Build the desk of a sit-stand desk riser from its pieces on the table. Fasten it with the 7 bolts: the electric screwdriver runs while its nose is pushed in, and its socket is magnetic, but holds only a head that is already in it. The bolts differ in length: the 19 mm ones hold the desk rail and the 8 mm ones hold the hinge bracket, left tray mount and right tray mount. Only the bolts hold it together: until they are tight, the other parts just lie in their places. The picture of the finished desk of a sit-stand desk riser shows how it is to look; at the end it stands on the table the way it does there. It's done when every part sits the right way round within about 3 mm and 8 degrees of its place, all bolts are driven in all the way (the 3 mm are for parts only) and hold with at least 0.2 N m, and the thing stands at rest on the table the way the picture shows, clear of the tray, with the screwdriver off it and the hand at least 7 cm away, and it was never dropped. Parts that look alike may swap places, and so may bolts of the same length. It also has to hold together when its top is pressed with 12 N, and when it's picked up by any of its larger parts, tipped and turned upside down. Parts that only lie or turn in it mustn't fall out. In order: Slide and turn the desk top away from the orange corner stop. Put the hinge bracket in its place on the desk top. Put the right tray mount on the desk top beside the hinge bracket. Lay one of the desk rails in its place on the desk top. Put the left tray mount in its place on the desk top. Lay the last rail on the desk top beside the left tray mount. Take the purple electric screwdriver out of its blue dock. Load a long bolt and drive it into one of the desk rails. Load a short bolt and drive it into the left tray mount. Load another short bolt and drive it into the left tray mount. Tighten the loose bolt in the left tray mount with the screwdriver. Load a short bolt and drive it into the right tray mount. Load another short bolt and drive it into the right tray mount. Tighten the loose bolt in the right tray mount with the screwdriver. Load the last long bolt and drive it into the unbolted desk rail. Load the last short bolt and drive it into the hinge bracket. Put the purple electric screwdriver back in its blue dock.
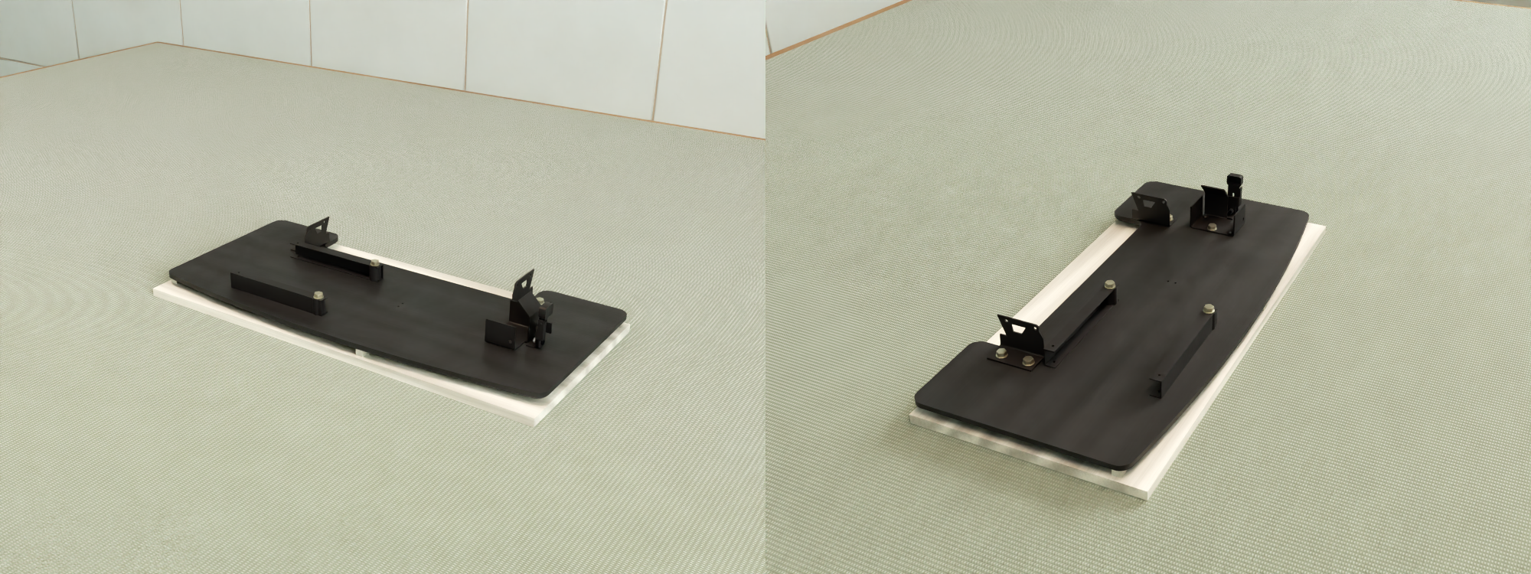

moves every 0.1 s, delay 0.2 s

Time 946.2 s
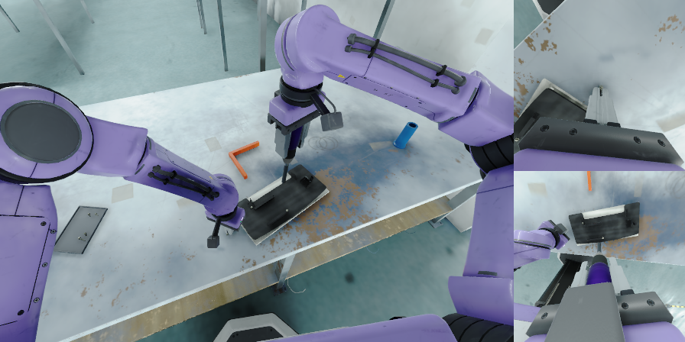C552 R520586341499600502578500562037e596554311 L481661327500600504408499539002e443537296

hold
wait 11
L500497499500500500508
L500491499
L500486499
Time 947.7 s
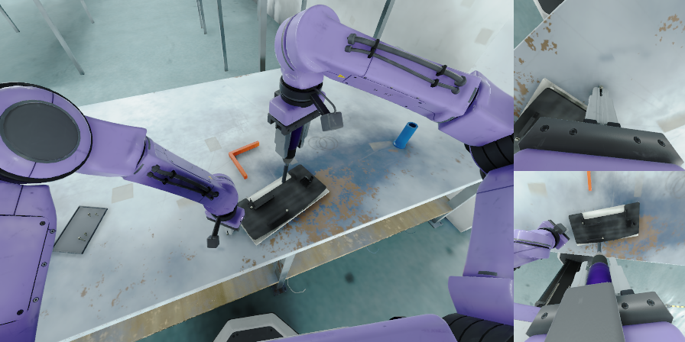C552 R520586341499600502578500562037e596554311 L481661327501600504408499539002e443537296

L500482500
L500484500
L500489500
L500494500
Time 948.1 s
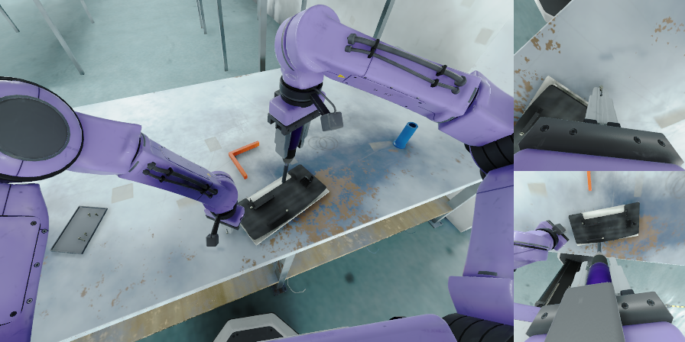C552 R520586341499600502578500562037e596554311 L481659327501600504408499539002e442534295

hold
hold
hold
hold
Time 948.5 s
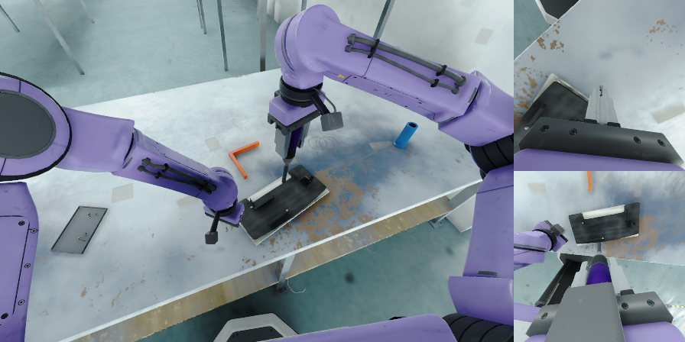C552 R520586341499600502578500562037e596554311 L481655327501600504408499539002e441533294

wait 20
L499497500
L499489500500499500500
L498482499497497498500
L498480497491490493500
L498484495484483487500
L498491494478478483500
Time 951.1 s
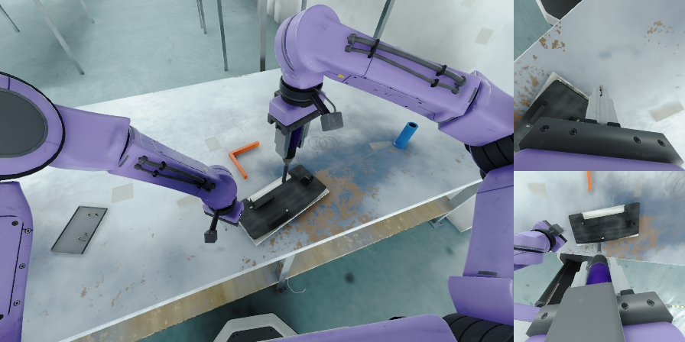C552 R520586341499600502578500562037e596554311 L481653327501600504408500538002e439531293

L498495494475475481500
L497497494474474480500
L497497494474473480500e447541500
L497497494474473480500
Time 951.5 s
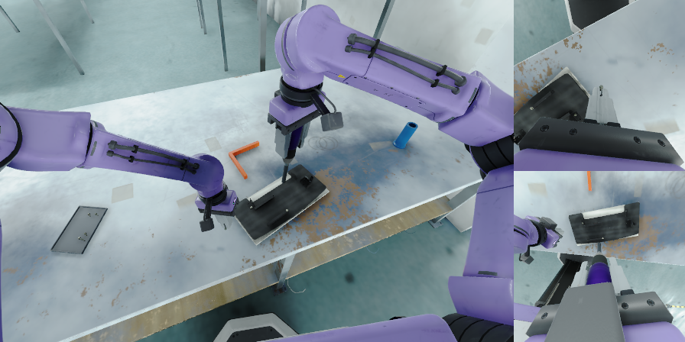C552 R520586341499600502578500562037e596554311 L480649325517598486403519517002e424537294

L497497495474473480500
L497497496474472480500
L497496498474472479500
L497495498474472479500
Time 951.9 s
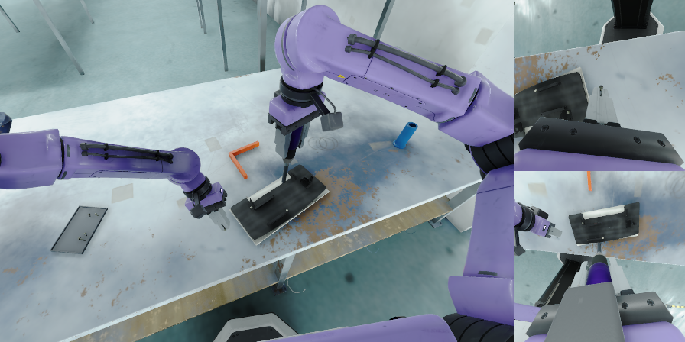C552 R520586341499600502578500562037e596554311 L479648323540587471408537485002e409549294

R498499499 L496494499474473479500
R490501496 L496494499474473480500
R479503493 L495494501474473480500
R465507488e475499511 L495493501474473480500
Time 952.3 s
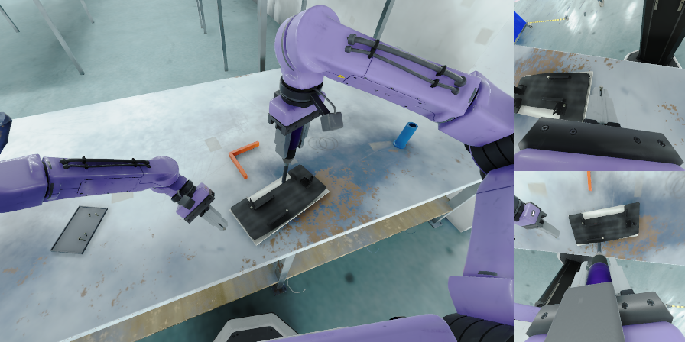C552 R520586341499600502578500562037e596554311 L479647322570563466431546444002e398561290

R453509484 L494494502474472479500
R444511481e457500516 L494494503474472479500
R440511479500500500500 L493495504474472479500
R438513478 L493494504475473480500
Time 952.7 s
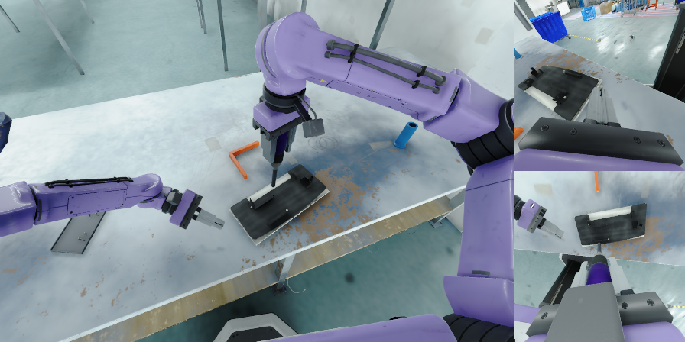C552 R513587339499600502578500562037e589553314 L478645322587540473457540419002e390571284

R440515478e449502511 L494495504476474481500
R446518481 L498494504478477483500
R456521485 L505494504482481486500
R472522490 L512494504488487491500
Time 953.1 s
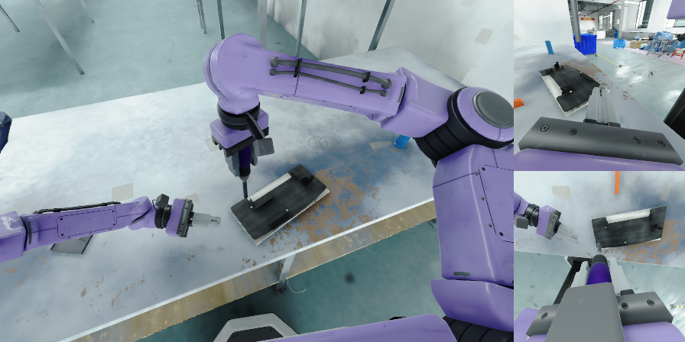C552 R493592332500600502578499562037e574552318 L476643323599512497495517402002e384579276

R486520495e488514504 L516495503
R495513498 L513496502e501505500
hold
R500502499
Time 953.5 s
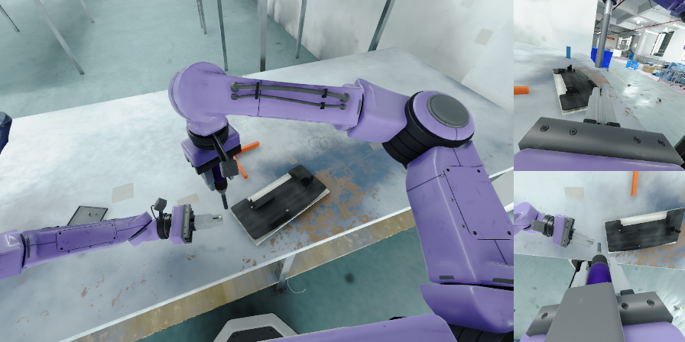C552 R482598328500600502578499562037e565555320 L478642324599501512512502401002e382584273

hold
hold
hold
hold
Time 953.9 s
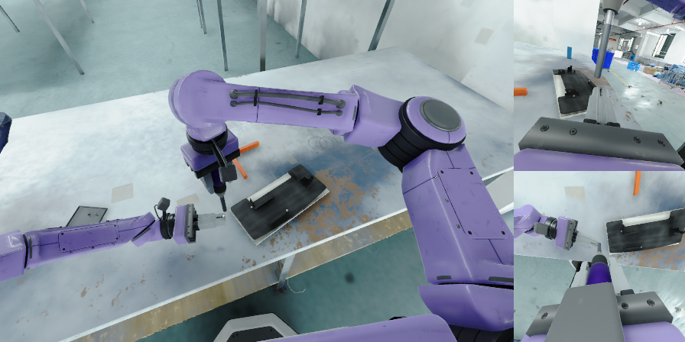C552 R481601328499600502578500562037e564557320 L480641325599500513513500401002e382585273

hold
L500500500
hold
hold
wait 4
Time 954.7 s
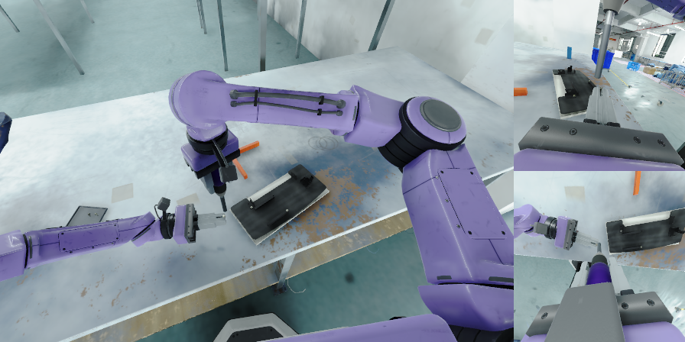C552 R481601328499600502578500562037e564557320 L480641325599500513513500401002e382585273

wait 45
R499500497
R498503492
R497505491
R497505493
R498505496
R499504498
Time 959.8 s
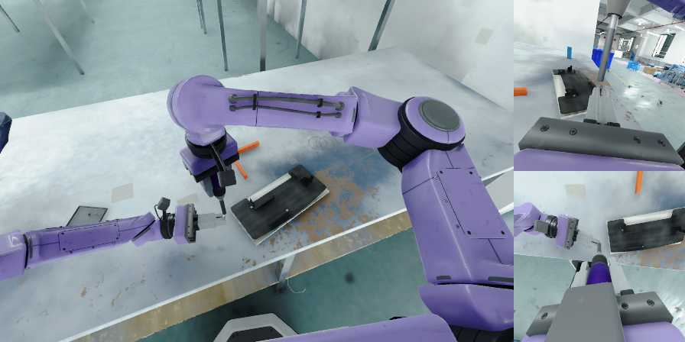C552 R480602326499600502578500562037e564557320 L480641325599500513513500401002e382585273

R499505499
R499507499
R500508500
R500508500
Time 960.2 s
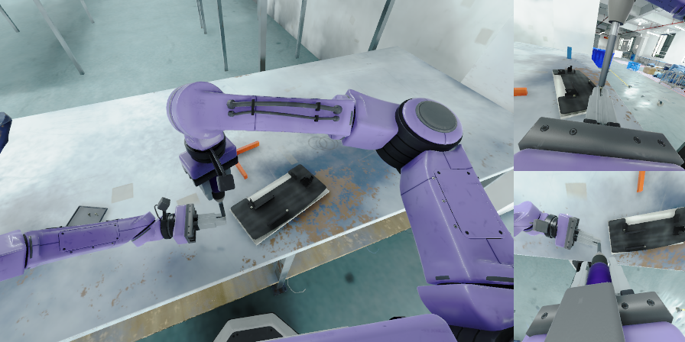C552 R480604325499600502578500562037e564558320 L480641325599500513513500401002e382585273

R501507500 L500498500500500502500
L500498500500500505500
L499497500499500509500
L499498500499500511500
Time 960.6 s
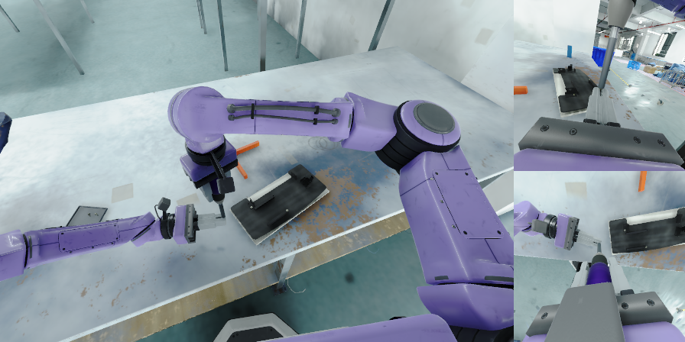C552 R480605325499600502578500562037e564559321 L480642325599501513513500401002e382584273

R500503500 L498497500499500512500
L498498500499500512500
R500504500 L498497499498500512500
L498497499498500512500
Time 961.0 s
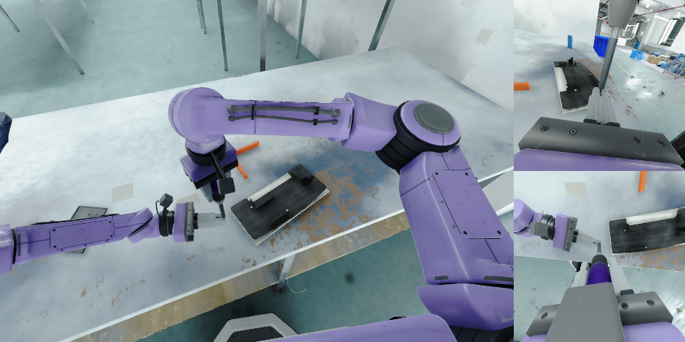C552 R480605326499600502578500562037e564559321 L480642325598514513513500401002e381579273

R499503500 L498498499498500512500
L499497499499500512500
L499498499498500513500
L499497500498500512500
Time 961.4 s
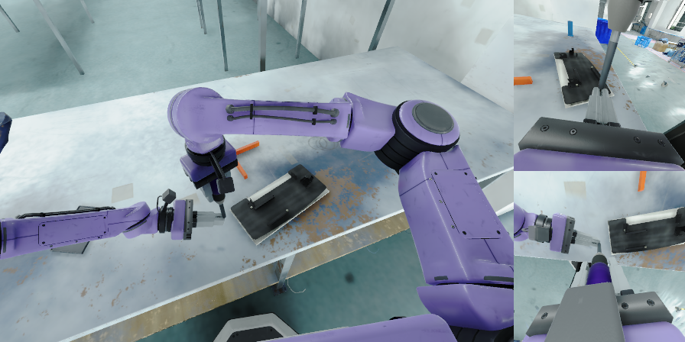C552 R480606326500600502578499562037e563559321 L479641325596526513514500401002e381573273

R498502499 L500498499499501507508
L502498499501501498490
R500499500500500500500 L500500499500500500500
L500500499
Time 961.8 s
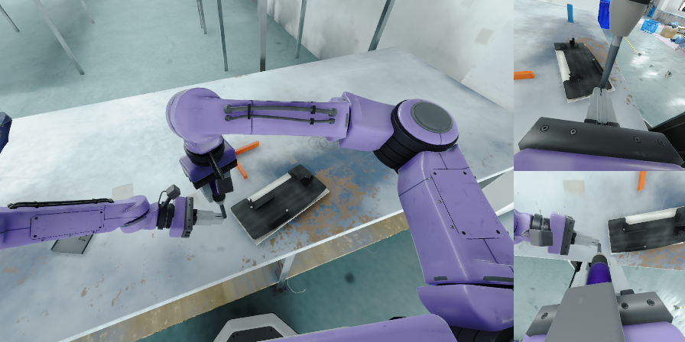C552 R480606325501600501578499562037e562559321 L478641325591540513514500401000e382565274

hold
hold
hold
hold
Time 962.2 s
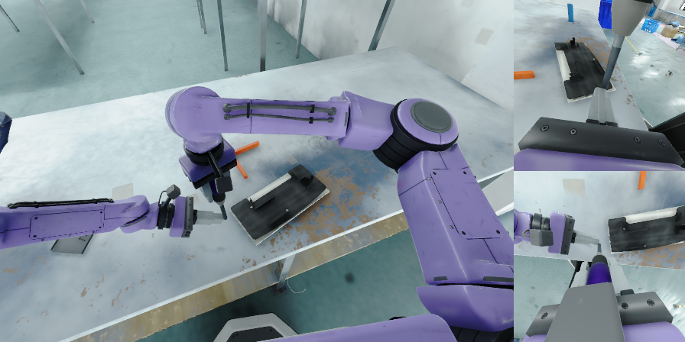C552 R480606325502600501578498562037e562558320 L478641325591540513514500401000e382565274

hold
hold
hold
hold
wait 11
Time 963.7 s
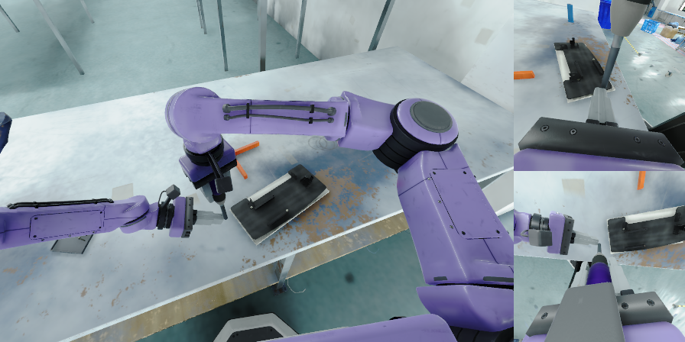C552 R480606326502600501578498562037e562558320 L478641325591539513514500401000e382565274

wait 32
R500498500
R501493500502500502500
R502487500502500503500
R502482499
R503482498501500503500
R502487498
hold
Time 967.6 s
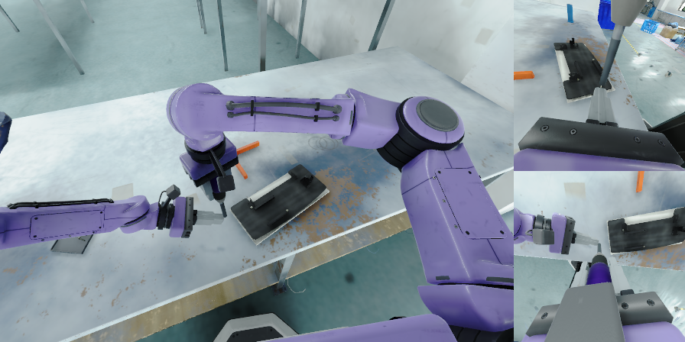C552 R480603326500600503578499562037e564557320 L478641325591539513514500401000e382565274

hold
hold
hold
hold
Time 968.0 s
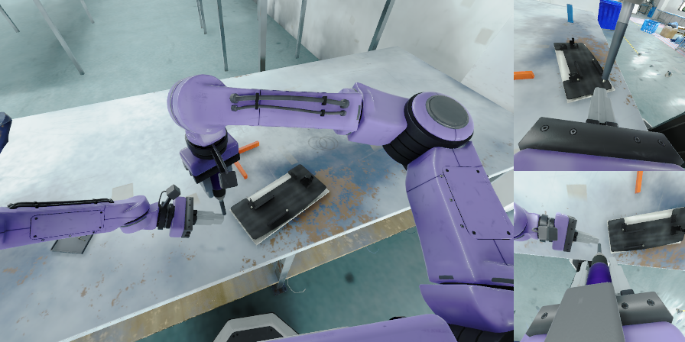C552 R481600325498600503578500562037e565555320 L478641325591539513514500401000e382565274

hold
hold
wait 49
L496499499500500500514
L487498498
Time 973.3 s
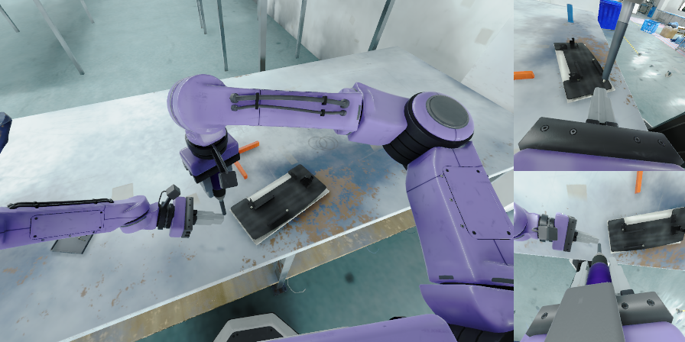C552 R481600325498600503578500562037e565555320 L478641325591539513514500401000e382565274

L477498497503502501500
L467499497510507504500
L462500498517513508500
L461502499524518512500
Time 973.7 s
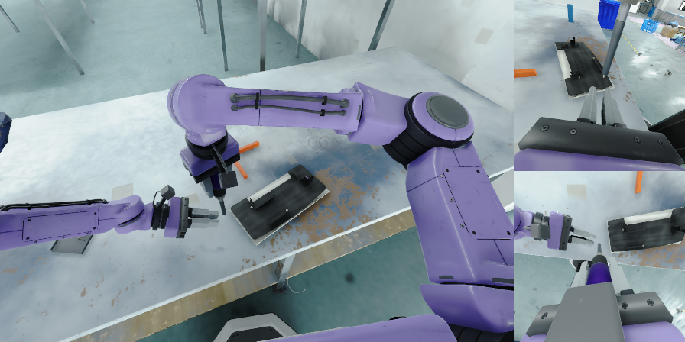C552 R481600325498600503578500562037e565555320 L474641324591539512513502401014e381564272

R501496501 L462503502529522515500
R503492503e501499500 L464504504532524517500
R507492510 L464504505533525517500
R512501520 L463504506533525517500
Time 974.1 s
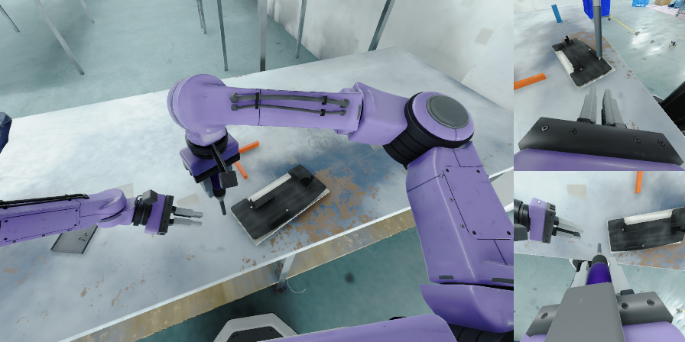C552 R481600325498600503578500562037e565555320 L462642324588548507493527404014e378560268

R518511530 L463503507533525517500
R522520539e516521502 L463502508533525517500
R525524543 L464502507533526517500
R525526543 L464502507533527516500
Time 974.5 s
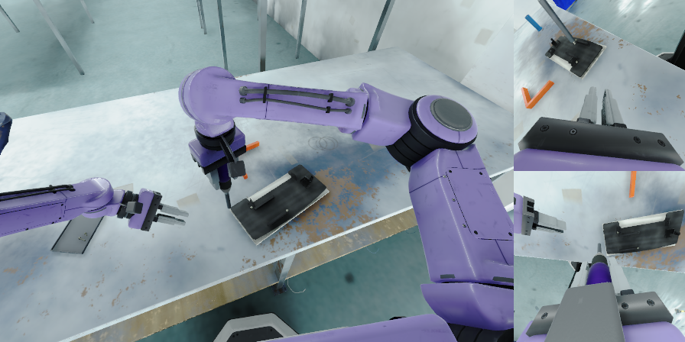C552 R485601332498600503578500562037e567557320 L450643326579561504462554425014e378557266

R523527538e513524501 L464502506533527515500
R518529530 L463502506532528514500
R512529520 L462501505531529513500
R507527511 L462501506530531511500
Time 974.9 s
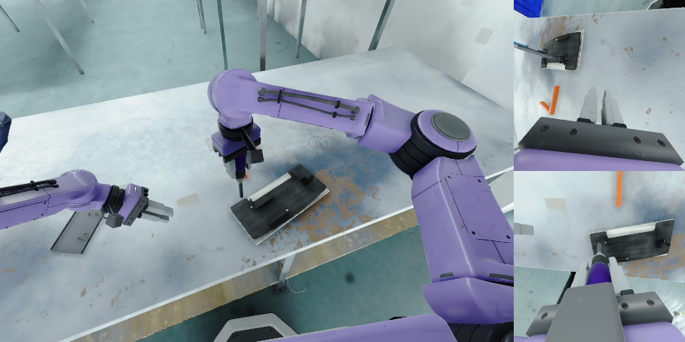C552 R492609345498600503578500562037e572564320 L439643328569572507435566462014e376555261

R503520504 L461500506529532510500
R501512501 L462500506528534509500
L461501506527535509500
L462502505525536508500
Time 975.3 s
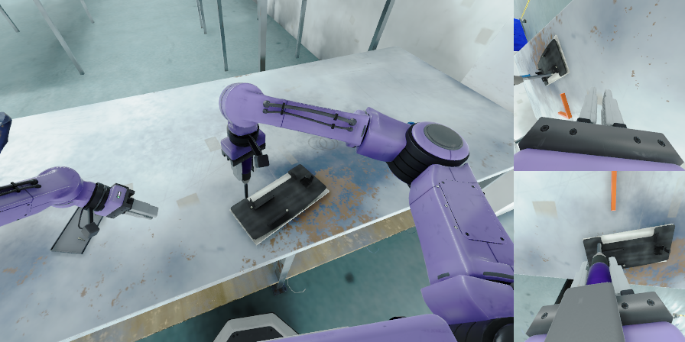C552 R494617349498600503578500562037e574569320 L427644331563577510422563508014e373558256

L463502505524537507500
R500499499 L464502504522538506500e500511505
L464502504520539505497
L464502504519540505500
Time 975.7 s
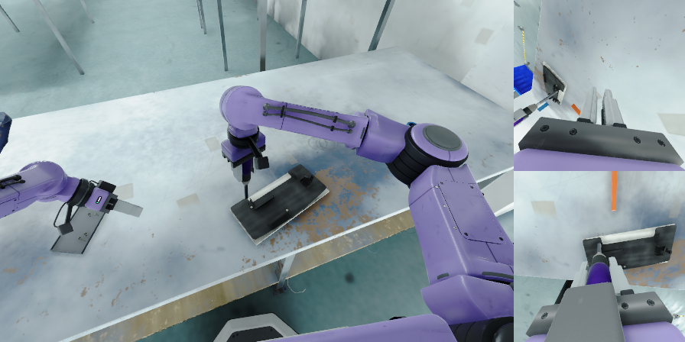C552 R494618349498600503578500562037e574570321 L415644333560580507430548553014e372561255

L464502503517541505500
L465502503516541505500
L465502502515542505500
L464502503514542505500
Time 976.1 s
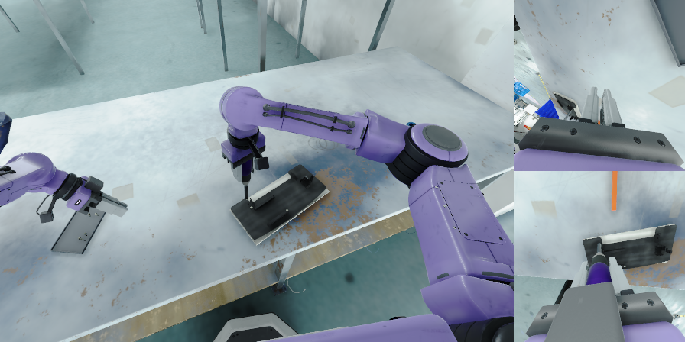C552 R494618348498600503578500562037e574570321 L404645334557582498458531585011e373564258

L463501503514542505503
L462501503514542505500
L463501503514542505497
L463502503513541505500
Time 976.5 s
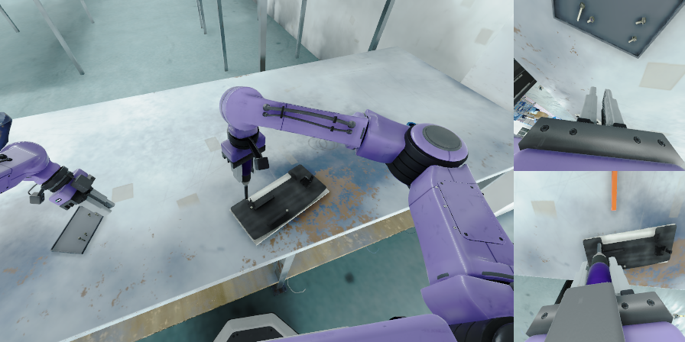C552 R494618348498600503578500562037e574570320 L393645335549586487500515599014e376565265

L467506503512537505500
L472513503510532505500
L479520502508524504500e504513508
Re499503500 L487523501
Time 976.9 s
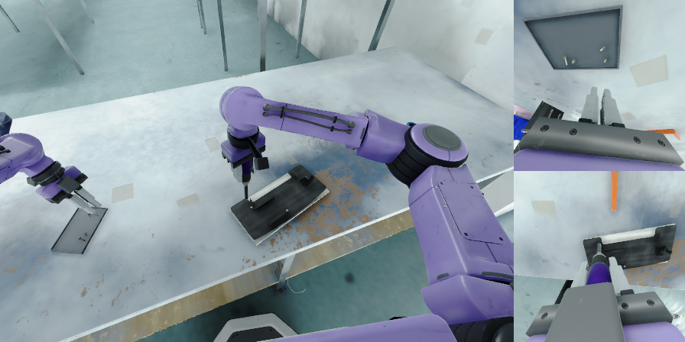C552 R494618348498600503578500562037e574570320 L383646336539590481537504593011e379566270

L494521500503507501503e503513504
L498514500
L499506500500500500497
hold
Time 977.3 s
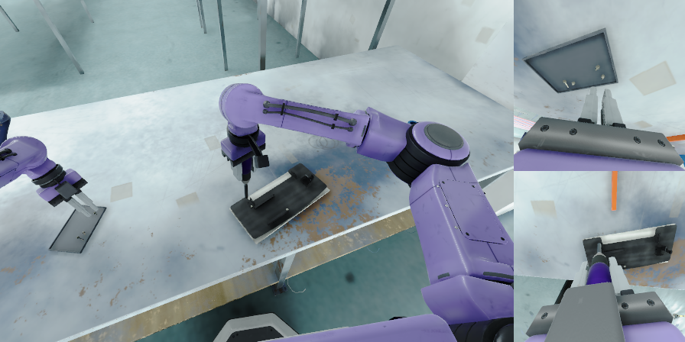C552 R494616348498600503578500562037e574568320 L378651336532593480556499583014e380568272

hold
L500500500500500500500
hold
hold
hold
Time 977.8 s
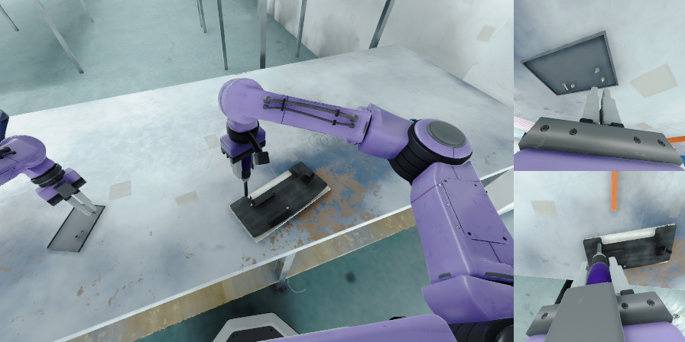C552 R494614348498600503578500562037e574568320 L378650337532593480555499583009e381568273

hold
hold
L500500499
hold
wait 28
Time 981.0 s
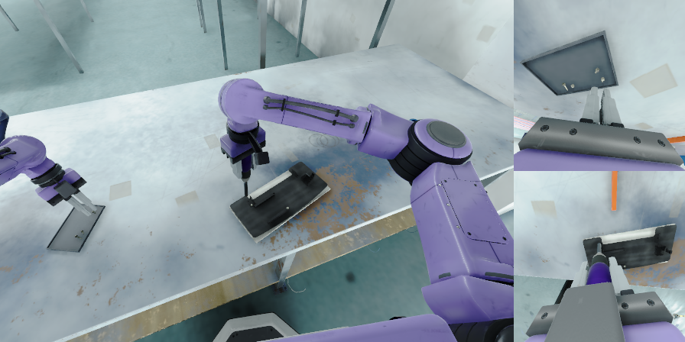C552 R494614348498600503578500562037e574568320 L378650337532593480556499583009e381568273

L501500500
L501502500500498500500
L501505500500497500500
L501507500500495500500
L501507501500495500500
L501507502500495500500
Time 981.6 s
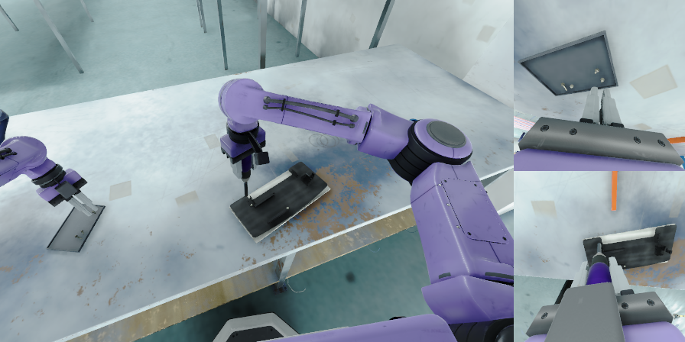C552 R494614348498600503578500562037e574568320 L378651337532593480554499584009e381568273

L500507501
L500508501
L500508500
L500508500
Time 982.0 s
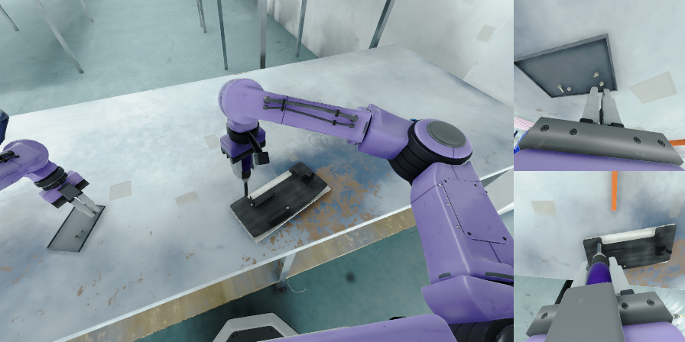C552 R494614348498600503578500562037e574568320 L378653337533592482550499587009e381569273

L500507500
L500505500
L500500500
hold
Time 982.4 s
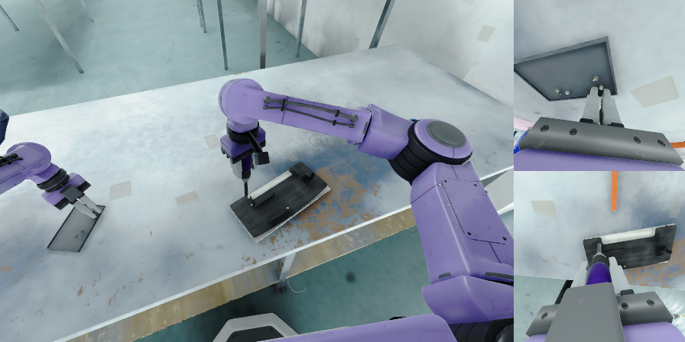C552 R494614349498600503578500562037e574568321 L378656337533593482550499587009e381570274

hold
hold
hold
hold
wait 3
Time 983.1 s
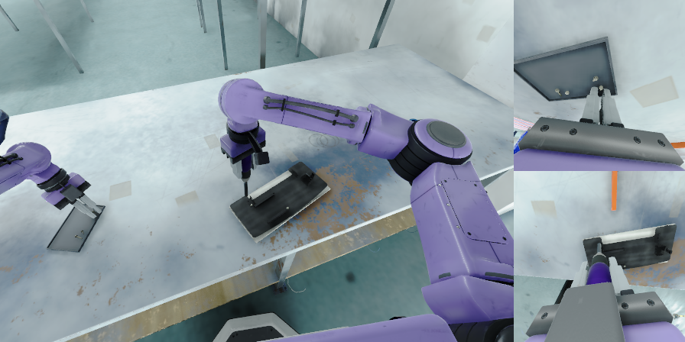C552 R494614348498600503578500562037e574568320 L378655337533593482550499587009e381570274

hold
hold
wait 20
L500500499500500500497
hold
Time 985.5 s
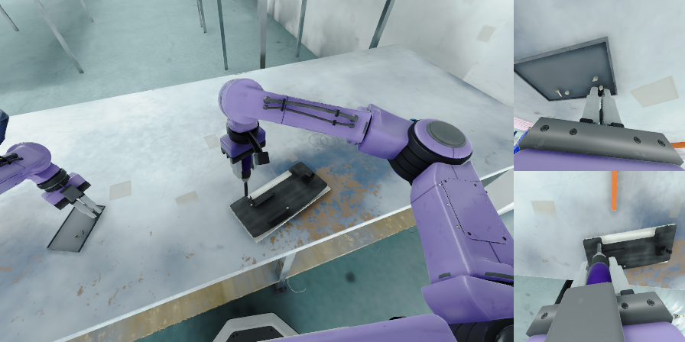C552 R494614348498600503578500562037e574568320 L378655337533593482550499587009e381570274

L500500499500499500497
hold
hold
L500500500500500500509
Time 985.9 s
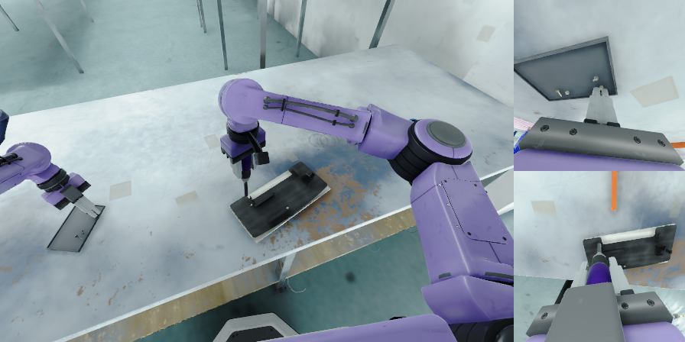C552 R494614348498600503578500562037e574568320 L378655337533593482550499587002e381570274

hold
hold
L500500500500500500509
hold
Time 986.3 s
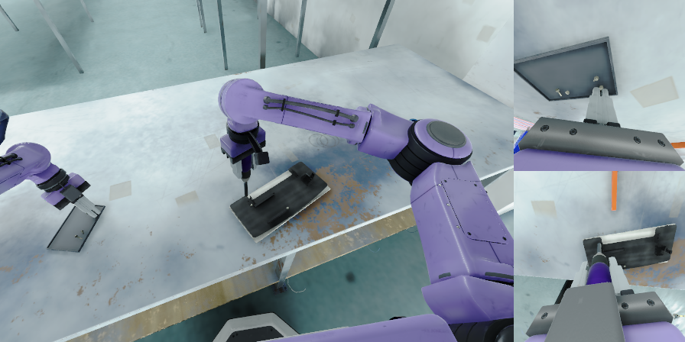C552 R494614348498600503578500562037e574568321 L378655337533593482549499587002e381570274

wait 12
L501499500500500500508
L500494500
L500488500
L500483500
L500481499
L500485499
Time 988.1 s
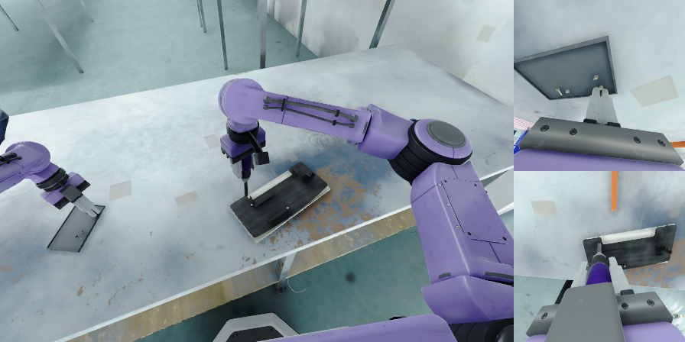C552 R494614348498600503578500562037e574568320 L378655337533592482549499587002e381569274

hold
hold
hold
hold
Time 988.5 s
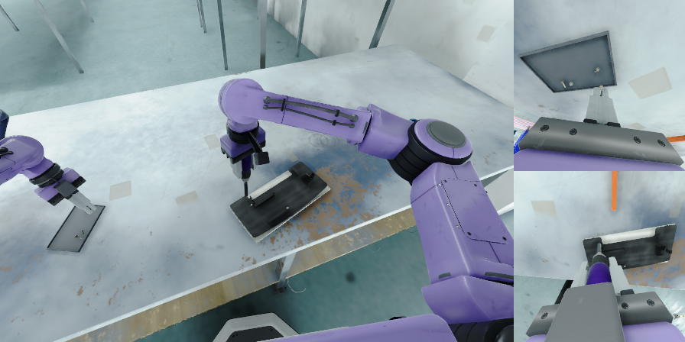C552 R494614349498600503578500562037e574568321 L378649337533593482549499587002e380567272

hold
hold
hold
hold
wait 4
